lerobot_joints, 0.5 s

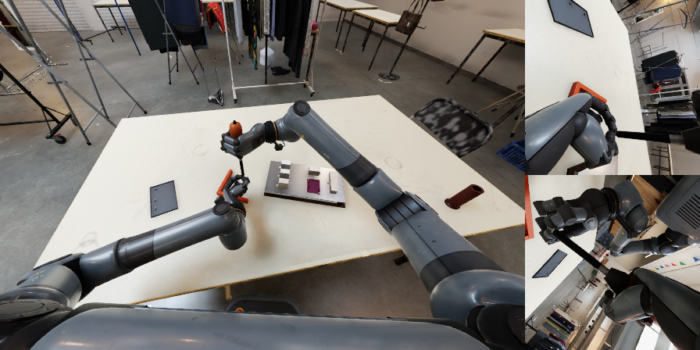R joints 48 28 -36 91 126 -61 -155, 543 145 259, 35 93 -4, -93 35 -4, 0, tips 38 58 105, 24 37 70, 6 36 69, -13 33 63. L joints 17 46 -54 127 148 72 23, 525 85 108, 88 -46 10, -42 -70 58, 0, tips 16 -40 107, 24 -49 109, 6 -45 65, -13 -42 58. Torso joints 611. Base. Camera 127 3 601, 64 2 -77, 4 -100 0
{"right_j1.pos": 47.7, "right_j2.pos": 27.7, "right_j3.pos": -35.6, "right_j4.pos": 90.9, "right_j5.pos": 126.4, "right_j6.pos": -60.7, "right_j7.pos": -154.8, "right_grip.pos": 0, "right_thumb_x.pos": 37.7, "right_thumb_y.pos": 58.3, "right_thumb_z.pos": 105.2, "right_index_x.pos": 24.1, "right_index_y.pos": 37.4, "right_index_z.pos": 69.6, "right_middle_x.pos": 5.6, "right_middle_y.pos": 36.5, "right_middle_z.pos": 68.9, "right_ring_x.pos": -12.5, "right_ring_y.pos": 32.8, "right_ring_z.pos": 63.2, "left_j1.pos": 16.8, "left_j2.pos": 45.9, "left_j3.pos": -53.7, "left_j4.pos": 126.7, "left_j5.pos": 147.5, "left_j6.pos": 72.1, "left_j7.pos": 22.9, "left_grip.pos": 0, "left_thumb_x.pos": 16.0, "left_thumb_y.pos": -40.2, "left_thumb_z.pos": 106.9, "left_index_x.pos": 24.1, "left_index_y.pos": -49.3, "left_index_z.pos": 108.6, "left_middle_x.pos": 5.6, "left_middle_y.pos": -44.8, "left_middle_z.pos": 64.9, "left_ring_x.pos": -13.5, "left_ring_y.pos": -42.0, "left_ring_z.pos": 57.9, "t1.pos": 610.8, "forward.pos": 0.0, "left.pos": 0.0, "turn_left.pos": 0.0}

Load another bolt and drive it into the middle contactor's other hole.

{"right_j1.pos": 50.7, "right_j2.pos": 25.6, "right_j3.pos": -35.4, "right_j4.pos": 85.2, "right_j5.pos": 129.5, "right_j6.pos": -68.0, "right_j7.pos": -157.1, "right_grip.pos": 0, "right_thumb_x.pos": 36.8, "right_thumb_y.pos": 60.4, "right_thumb_z.pos": 104.1, "right_index_x.pos": 23.1, "right_index_y.pos": 46.3, "right_index_z.pos": 56.5, "right_middle_x.pos": 7.6, "right_middle_y.pos": 45.5, "right_middle_z.pos": 57.9, "right_ring_x.pos": -11.5, "right_ring_y.pos": 43.9, "right_ring_z.pos": 53.9, "left_j1.pos": 17.1, "left_j2.pos": 50.7, "left_j3.pos": -53.4, "left_j4.pos": 127.7, "left_j5.pos": 150.1, "left_j6.pos": 65.0, "left_j7.pos": 23.9, "left_grip.pos": 0, "left_thumb_x.pos": 17.9, "left_thumb_y.pos": -43.2, "left_thumb_z.pos": 105.5, "left_index_x.pos": 24.2, "left_index_y.pos": -45.7, "left_index_z.pos": 106.3, "left_middle_x.pos": 5.6, "left_middle_y.pos": -44.8, "left_middle_z.pos": 64.9, "left_ring_x.pos": -13.3, "left_ring_y.pos": -41.7, "left_ring_z.pos": 58.6, "t1.pos": 610.4, "forward.pos": 0.0, "left.pos": 0.1, "turn_left.pos": 0.0}
